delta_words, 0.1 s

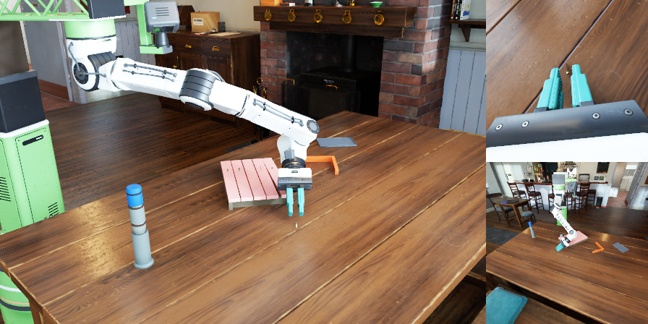R 127 592 1138, -4 62 -78, -100 -1 4, 18. Base. Camera 625, -1 36 93, 100 3 0

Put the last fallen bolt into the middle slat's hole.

R down 3 near 5 tipaway 0 close 6 B500500500
